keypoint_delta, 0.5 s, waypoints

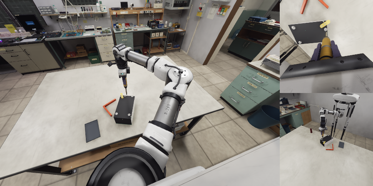R -111 451 546, 1 100 1, -4 -1 100, 30. Base. Head -17 47. Camera 714, 0 73 69, 100 0 0

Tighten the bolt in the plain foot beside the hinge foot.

R484503498499500530501500471 E501500
